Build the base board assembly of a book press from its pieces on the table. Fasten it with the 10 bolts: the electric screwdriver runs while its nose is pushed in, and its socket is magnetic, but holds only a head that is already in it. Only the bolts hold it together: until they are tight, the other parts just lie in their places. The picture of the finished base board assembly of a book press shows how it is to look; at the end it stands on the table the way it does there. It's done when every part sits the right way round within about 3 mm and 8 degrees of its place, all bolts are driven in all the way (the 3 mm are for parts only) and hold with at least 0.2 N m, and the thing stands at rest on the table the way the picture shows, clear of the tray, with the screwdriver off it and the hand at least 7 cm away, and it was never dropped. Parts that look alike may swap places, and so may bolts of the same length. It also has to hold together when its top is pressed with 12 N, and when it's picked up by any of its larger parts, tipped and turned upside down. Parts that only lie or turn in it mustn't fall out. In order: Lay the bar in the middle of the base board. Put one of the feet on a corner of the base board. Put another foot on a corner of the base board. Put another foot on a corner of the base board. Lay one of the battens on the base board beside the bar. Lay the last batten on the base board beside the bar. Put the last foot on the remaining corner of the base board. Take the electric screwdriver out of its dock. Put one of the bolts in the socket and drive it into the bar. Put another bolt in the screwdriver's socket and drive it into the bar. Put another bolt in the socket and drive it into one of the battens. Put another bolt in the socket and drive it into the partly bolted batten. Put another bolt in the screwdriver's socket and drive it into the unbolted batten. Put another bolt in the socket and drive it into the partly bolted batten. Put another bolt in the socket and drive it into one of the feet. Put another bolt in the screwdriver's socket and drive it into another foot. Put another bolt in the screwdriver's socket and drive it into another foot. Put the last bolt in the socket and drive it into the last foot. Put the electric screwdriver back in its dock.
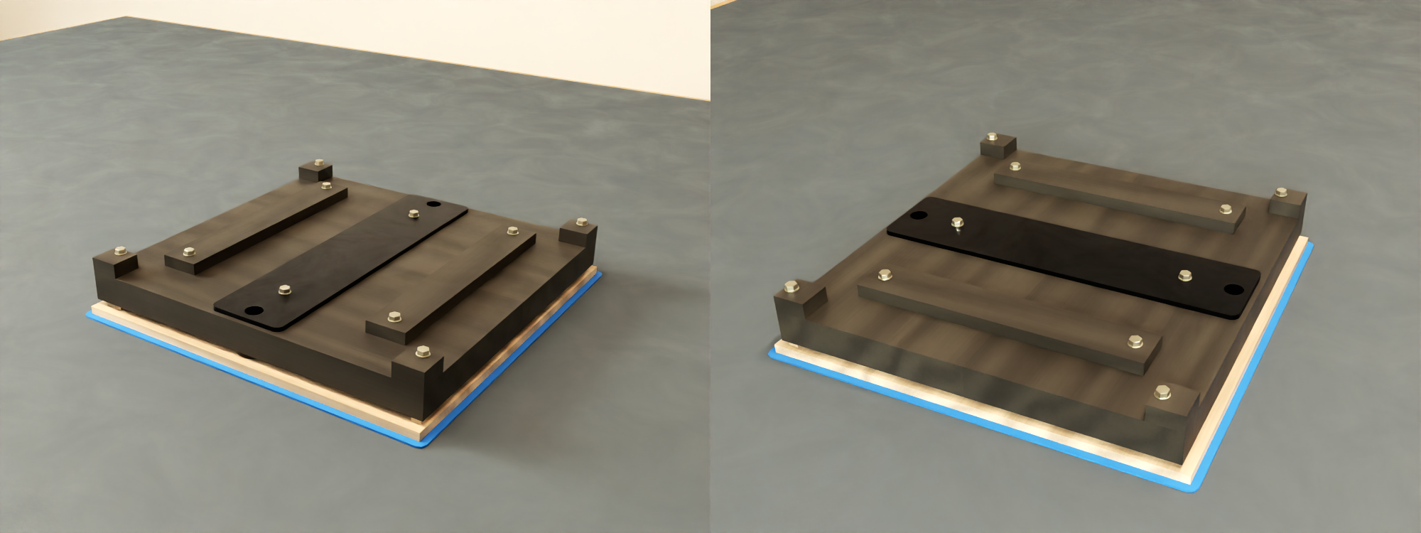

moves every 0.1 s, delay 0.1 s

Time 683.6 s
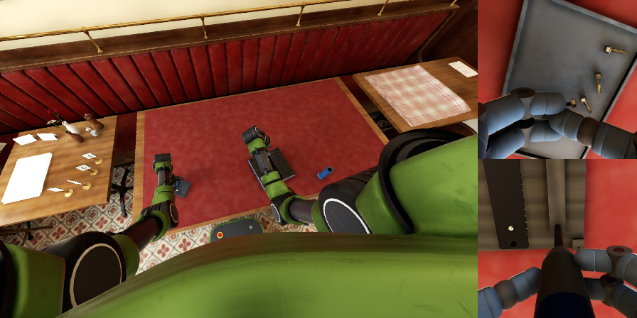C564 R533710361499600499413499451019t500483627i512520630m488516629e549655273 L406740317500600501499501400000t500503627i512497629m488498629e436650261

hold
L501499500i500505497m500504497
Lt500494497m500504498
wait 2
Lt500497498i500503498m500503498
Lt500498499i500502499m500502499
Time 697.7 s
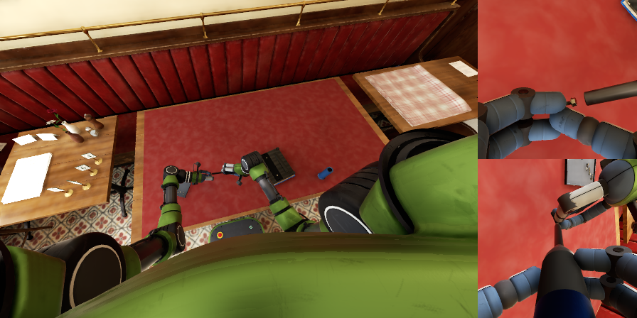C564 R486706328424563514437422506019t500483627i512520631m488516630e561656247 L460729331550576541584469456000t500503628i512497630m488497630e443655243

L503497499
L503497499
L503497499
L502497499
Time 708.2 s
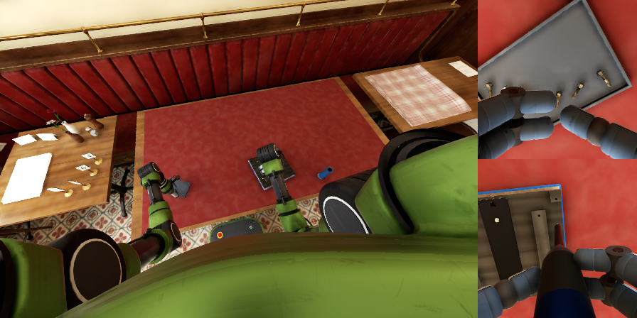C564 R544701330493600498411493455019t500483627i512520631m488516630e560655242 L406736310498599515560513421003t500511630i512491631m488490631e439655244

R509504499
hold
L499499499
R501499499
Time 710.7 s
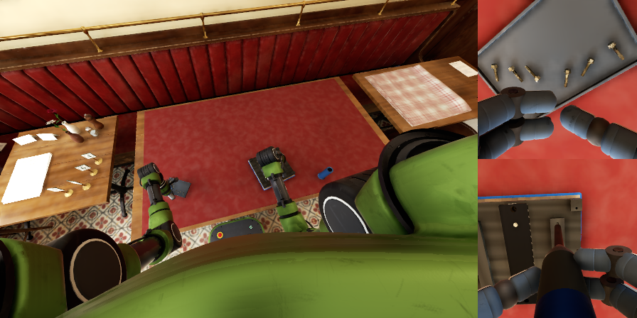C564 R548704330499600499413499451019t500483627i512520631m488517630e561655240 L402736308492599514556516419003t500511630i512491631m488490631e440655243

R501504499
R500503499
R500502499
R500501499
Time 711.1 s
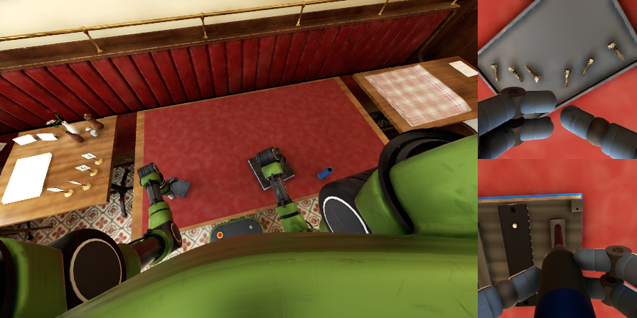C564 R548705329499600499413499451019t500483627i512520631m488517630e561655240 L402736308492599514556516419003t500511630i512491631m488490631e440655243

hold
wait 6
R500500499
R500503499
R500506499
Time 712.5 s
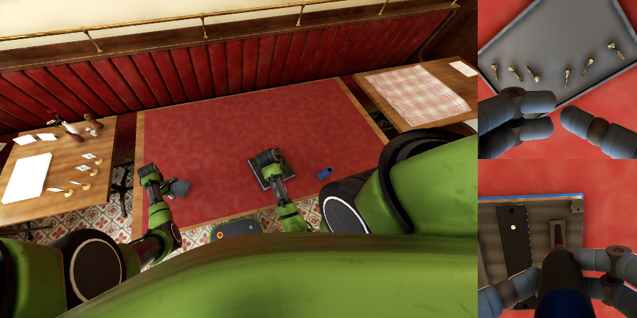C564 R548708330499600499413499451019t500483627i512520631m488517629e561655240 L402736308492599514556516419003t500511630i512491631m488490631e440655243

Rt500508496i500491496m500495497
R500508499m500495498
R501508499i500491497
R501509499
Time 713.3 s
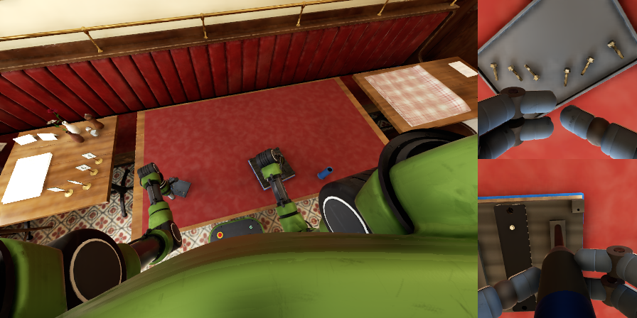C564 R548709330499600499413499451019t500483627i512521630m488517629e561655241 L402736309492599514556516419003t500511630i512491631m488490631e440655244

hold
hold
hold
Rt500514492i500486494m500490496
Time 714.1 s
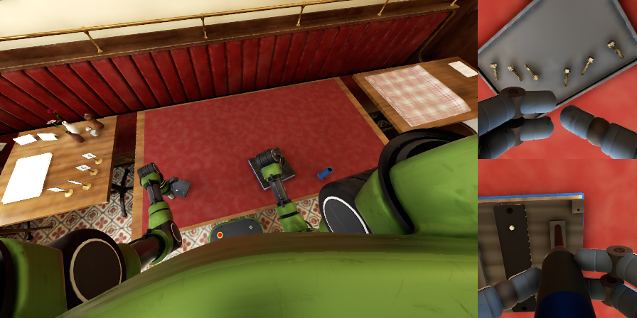C564 R548709330499600499413499451019t500483627i512521630m488516629e561655241 L402736309492599514556516419003t500511630i512491631m488490631e440655244

hold
Rt500517489
hold
hold
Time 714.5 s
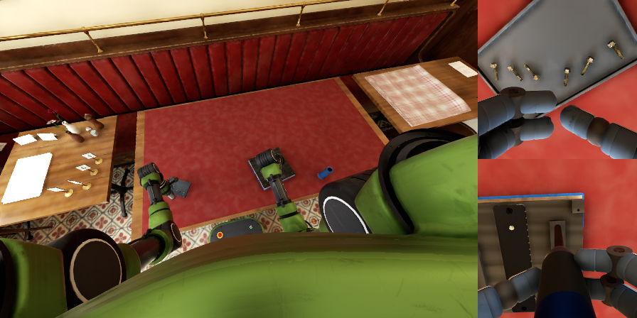C564 R548709330499600499413499451019t500483627i512521630m488516629e561655241 L402736309492599514556516419003t500511630i512491631m488490631e440655244

hold
R501509499
R501510499
hold
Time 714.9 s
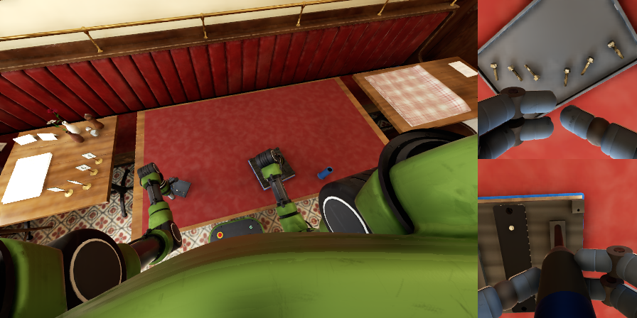C564 R548709330499600499413499451019t500483626i512521630m488516629e561655241 L402736309492599514556516419003t500511630i512491631m488490631e440655244

hold
hold
hold
hold
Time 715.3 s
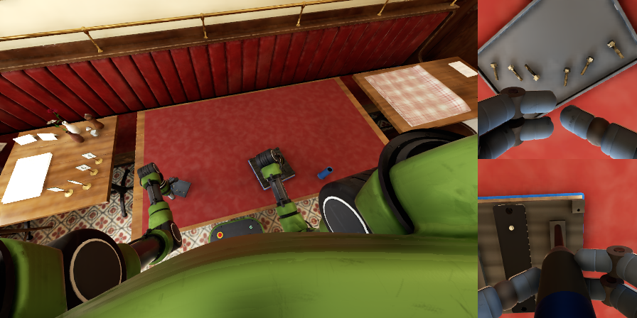C564 R548709331499600499413499451019t500483626i512521630m488516629e561655241 L402736309492599514556516419003t500511630i512491631m488490631e440655244

hold
R501510498
hold
hold
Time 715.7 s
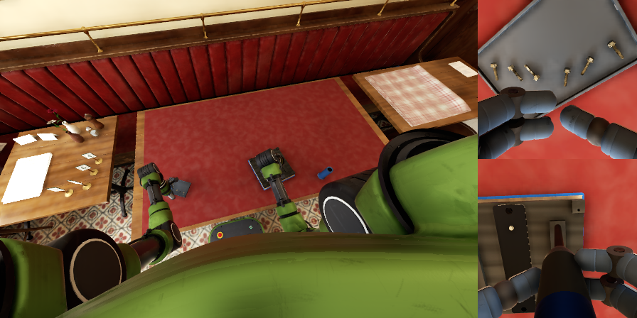C564 R548710331499600499413499451019t500483626i512521630m488516629e561655241 L402736309492599514556516419003t500511630i512491631m488490631e440655244

hold
hold
hold
R501510498
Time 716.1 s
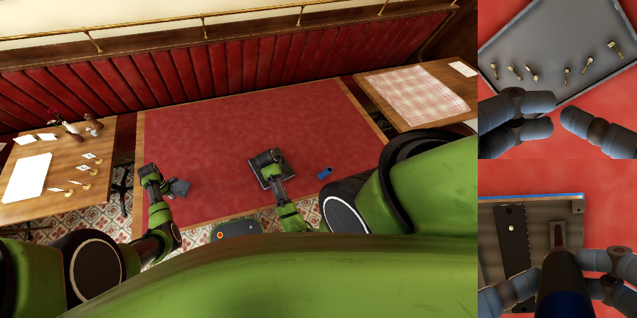C564 R548710330499600499413499451019t500483626i512521630m488516629e561655241 L402736309492599514556516419003t500511630i512491631m488490631e440655244

hold
hold
hold
hold
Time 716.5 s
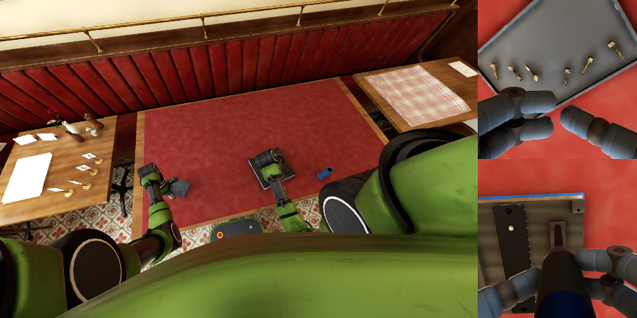C564 R548710330499600499413499451019t500483626i512521630m488516629e561655241 L402736309492599514556516419003t500511630i512491631m488490631e440655244

R501510498
hold
hold
hold
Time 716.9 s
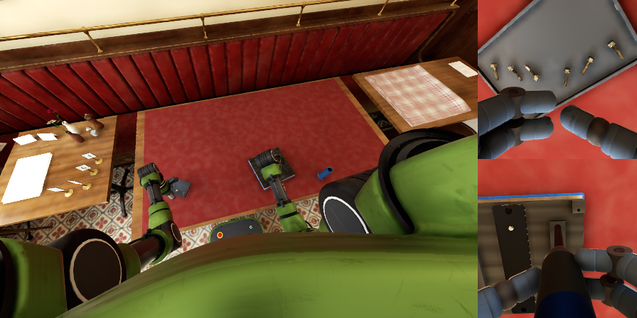C564 R548710330499600499413499451019t500483626i512521630m488516629e561655241 L402736309492599514556516419003t500511630i512491631m488490631e440655244

hold
R501510498
hold
hold
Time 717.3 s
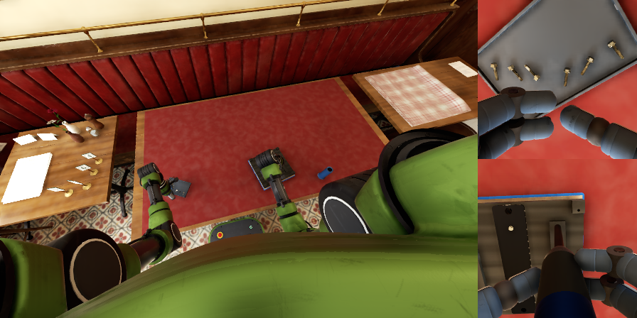C564 R548710330499600499413499451019t500483626i512521630m488516629e561655241 L402736309492599514556516419003t500511630i512491631m488490631e440655244

hold
R501510498
hold
R501510499
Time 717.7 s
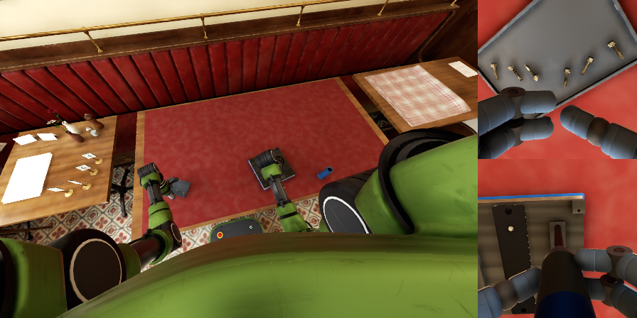C564 R548710330500600499413499451019t500483626i512520630m488516629e561655241 L402736309492599514556516419003t500511630i512491631m488490631e440655244

hold
hold
hold
hold
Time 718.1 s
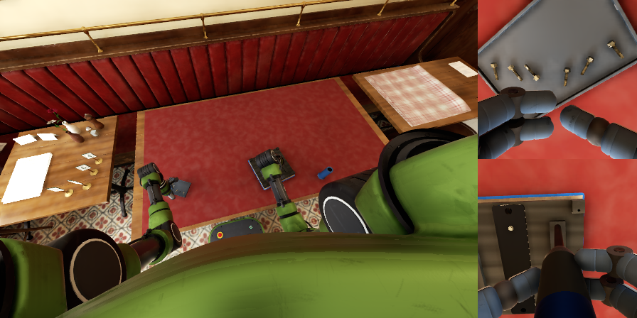C564 R548710331499600499413499451019t500483626i512521630m488516629e561655241 L402736309492599514556516419003t500511630i512491631m488490631e440655244

hold
hold
hold
hold
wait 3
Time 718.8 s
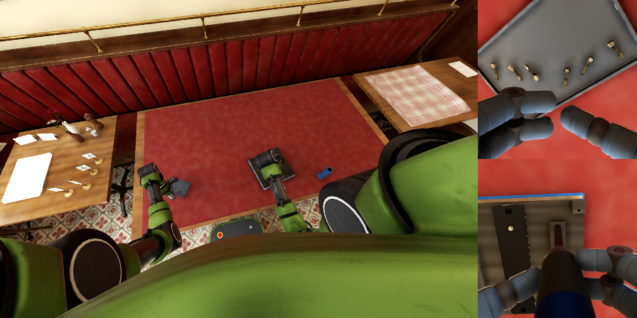C564 R548710331499600499413499451019t500483626i512521630m488516629e561655241 L402736309492599514556516419003t500511630i512491631m488490631e440655244

L501500500
L503504502499505500500
L506510504498511500500
L509515506498516500500
L510518506498519500500
L508518505499516501500
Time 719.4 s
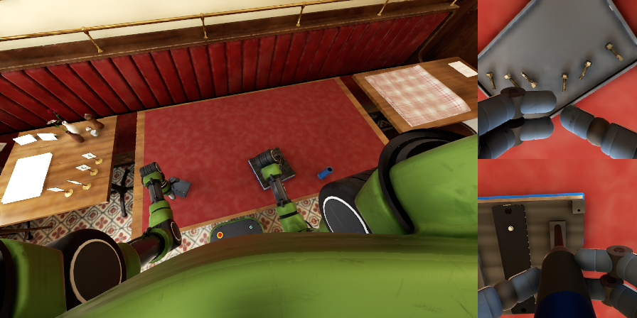C564 R548710331499600499413499451019t500483626i512521630m488516629e561655241 L403738310494599514549515414003t500511630i512491631m488490631e439655246

L506516504499511501500
L503512502
L502509501
L501508500
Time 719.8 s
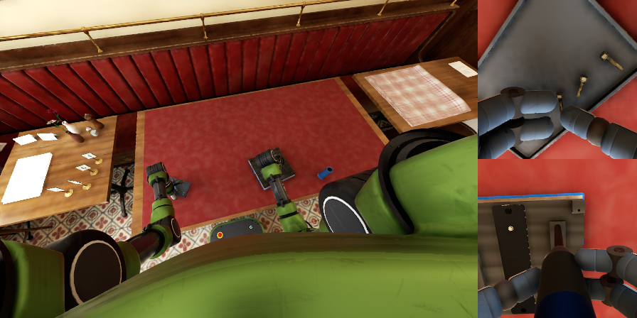C564 R548710331499600499413499451019t500483626i512521630m488516629e561655241 L405743311495599513537514408003t500511630i512491631m488490631e439654249

L501506500t500498500i500502500m500502500
L501505500t500495500i500505500m500505500
Li500505500
Lt500499500i500501499m500501499
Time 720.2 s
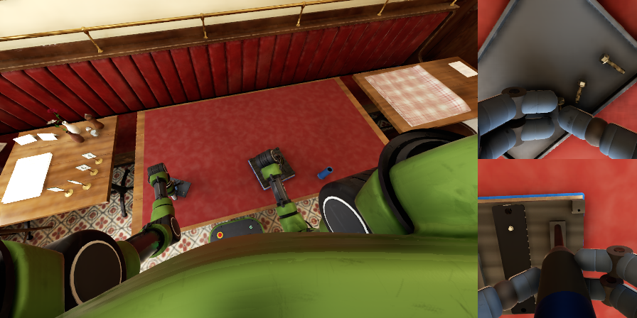C564 R548710331499600499413499451019t500483626i512521630m488516629e561655241 L405745311495599513536514408000t500508629i512492631m488492631e438654250

Lt500499499i500502498m500501498
Lt500498499i500503498m500503498
Lt500497499i500504498
L501499501m500504499
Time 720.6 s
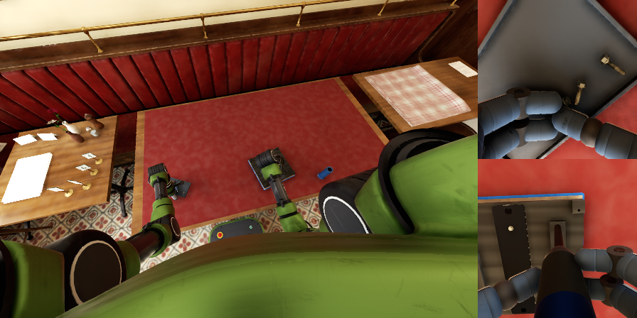C564 R548710331499600499413499451019t500483626i512521630m488516629e561655241 L405746311495599513536514408000t500504627i512495630m488495629e438654250

L501497502t500499501i500502500m500502500
L502496505i500501500
L503496508
L503498508i500502499m500503499
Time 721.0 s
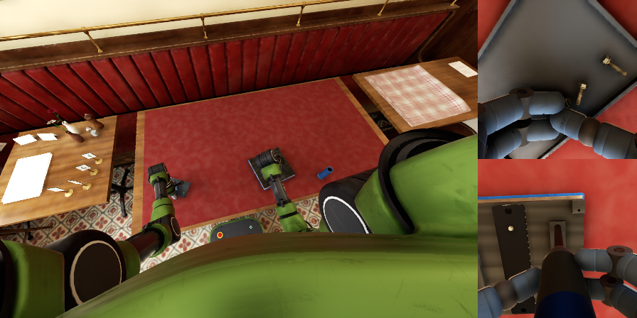C564 R548710331499600499413499451019t500483626i512521630m488516629e561655241 L406745311495599513536514408000t500504628i512496630m488495630e438654250

Lt500499499
L502501503
hold
Lt500499500i500500499m500501499
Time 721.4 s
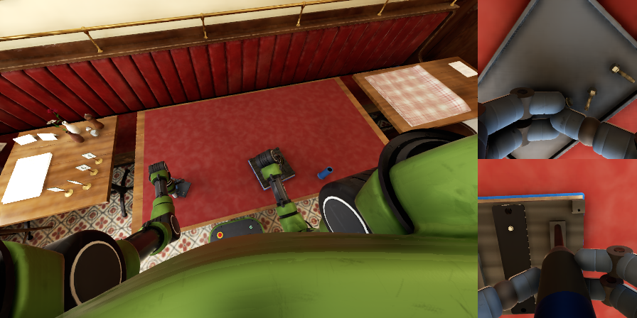C564 R548710330499600499413499451019t500483626i512521630m488516629e561655241 L406745313495599513536514408000t500504628i512497630m488496630e438653251

Lt500503501i500497500m500498500
Lt500506501i500494500m500495500
Lt500507501i500494500m500495500
Lt500505501i500495501
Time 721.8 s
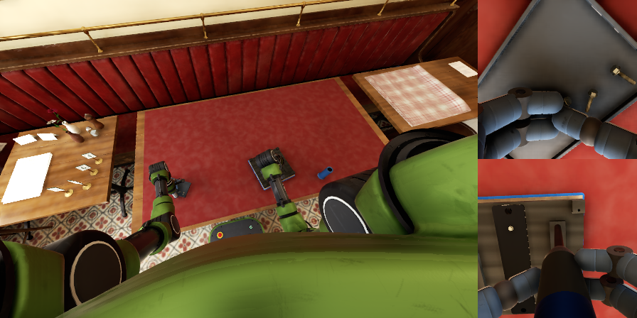C564 R548710331499600499413499451019t500483626i512521630m488516629e561655241 L406745313495599513536514408000t500506628i512495630m488494630e438653252

hold
L500496499
L500490499500499500500t500502501
L499486498500494499500t500501501
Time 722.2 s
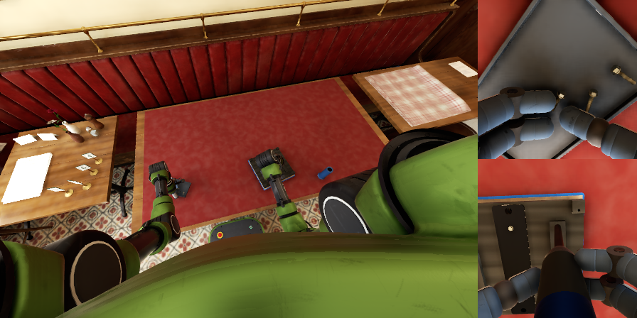C564 R548710331499600499413499451019t500483626i512521630m488516629e561655241 L406745313495599513536514408003t500511629i512490631m488490630e438653251

L497484497501488499500
L495484496501483499500
L495485495501480499500
L495487495501480498500
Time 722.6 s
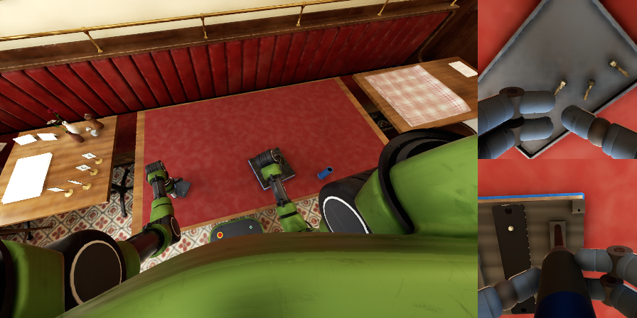C564 R548710331499600499413499451019t500483626i512521630m488516629e561655241 L405740312494599513547514413004t500512630i512490631m488490630e438654248

L495489495500481498500
L497491497500486499500
L498494498
hold
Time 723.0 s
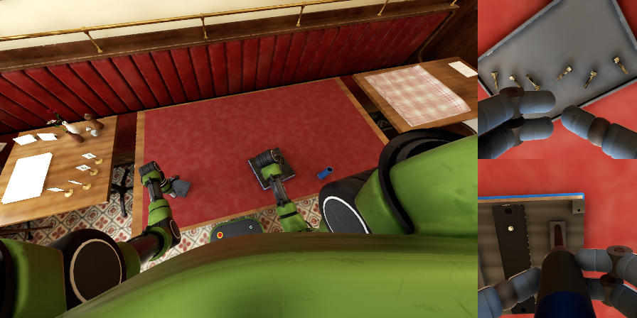C564 R548710331499600499413499451019t500483626i512521630m488516629e561655241 L403736311494599512563514423004t500512630i512490631m488490630e439654247

hold
hold
hold
hold
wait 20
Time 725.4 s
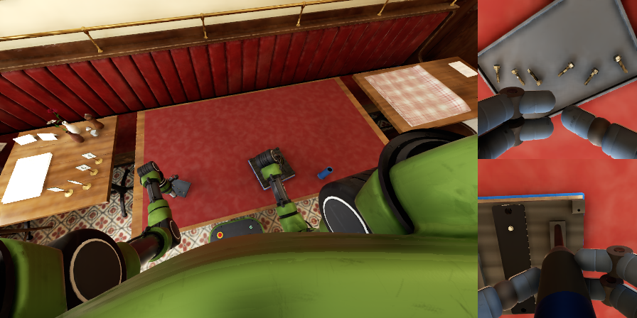C564 R548710331499600499413499451019t500483626i512521630m488516629e561655241 L403736310493599512564514424004t500512630i512490631m488490630e439654246

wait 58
Lt500499500i500501500
L503505503500498500500
L506512506500495501500
L508517509499493502500
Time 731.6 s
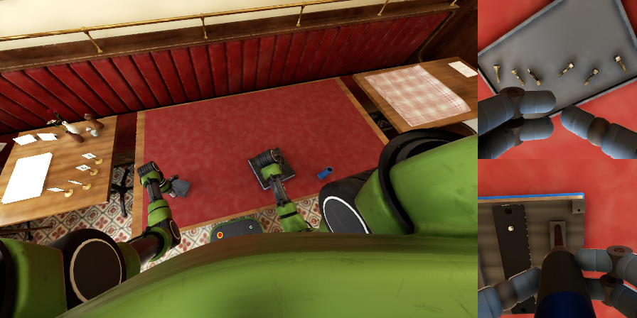C564 R548710331499600499413499451019t500483626i512521630m488516629e561655241 L403736311493599512564514425003t500511630i512490631m488490630e438654246

L508518508499494502500
L506516506499495501500
L504514503
L502511502
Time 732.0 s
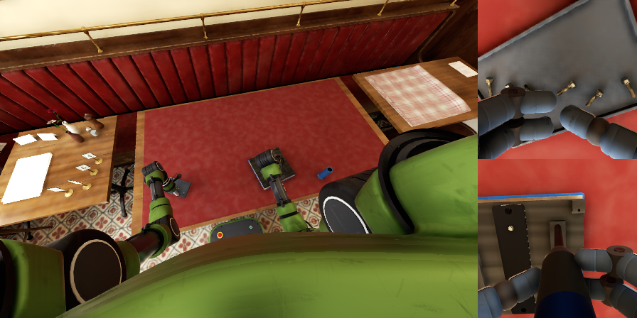C564 R548710331499600499413499451019t500483626i512521630m488516629e561655241 L405742313491599511569514429003t500511630i512491631m488490630e438654249

L501508501
L501506500
L501505500t500499500i500501500m500501500
L501504500t500495500i500505500m500505500
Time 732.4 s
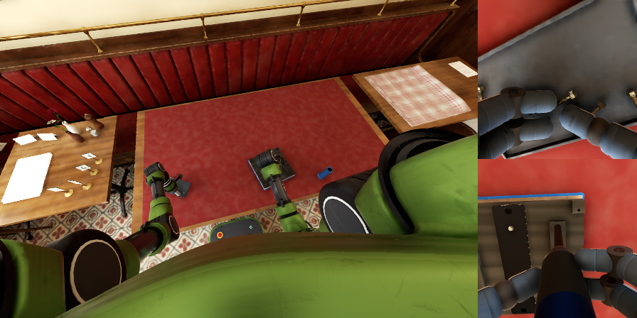C564 R548710331499600499413499451019t500483626i512521630m488516629e561655241 L406745313491599510570514430003t500511630i512491631m488490630e437653251

hold
Lt500499501i500502500m500502500
Lt500497498i500504498m500503498
Lt500492494i500508495m500507495
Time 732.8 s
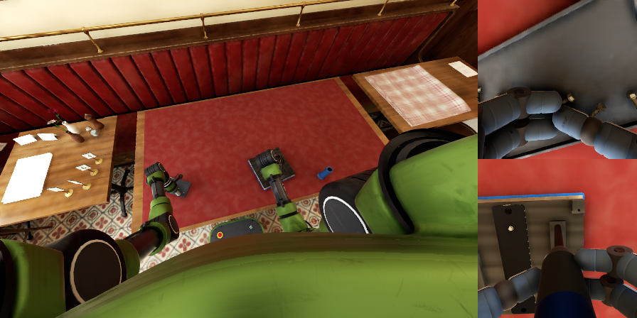C564 R548710331499600499413499451019t500483626i512521630m488516629e561655241 L405745313491599511570514430000t500505628i512494631m488494631e436653251

Lt500487490i500512492m500512493
L500499500t500488491
L501496500t500489492i500509495m500509495
L501493500t500489492
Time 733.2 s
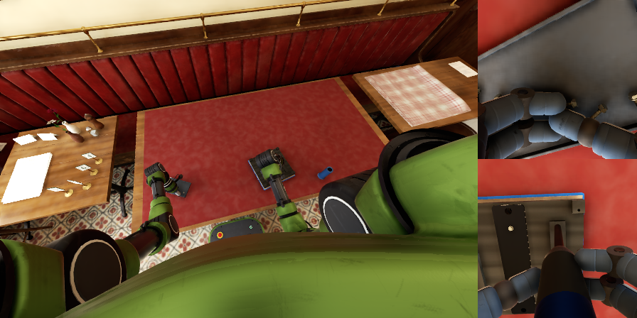C564 R548710330499600499413499451019t500483626i512521630m488516629e561655241 L406746313491599511570514430000t500503626i512497629m488498628e437653251

L501489500t500490493
L501485500m500507496
L501481500t500491494i500508496
L501483500m500506496
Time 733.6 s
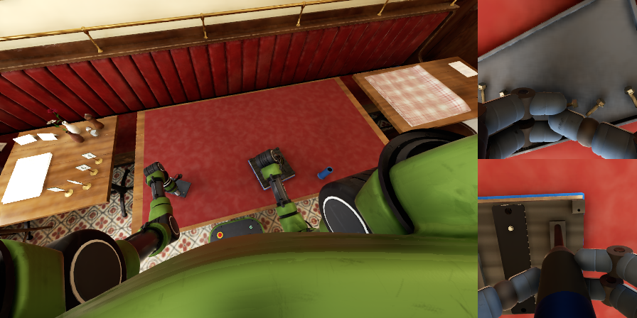C564 R548710331499600499413499451019t500483626i512521630m488516629e561655241 L406743313491599511570514430000t500502626i512498629m488498628e437654250

L501488501t500492495i500507496m500506497
Lt500493496i500506497m500505498
hold
Lt500495497i500504498m500504498
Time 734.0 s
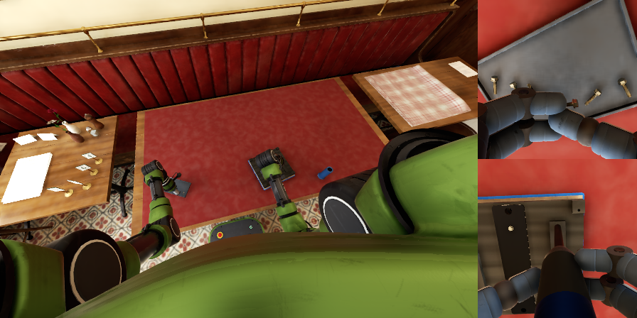C564 R548710331499600499413499451019t500483626i512521630m488516629e561655241 L406739313491599511570514430000t500502627i512498629m488498630e438654249

Lt500497498i500503498m500503498
Lt500497499i500502499
Lt500497498i500503498
hold
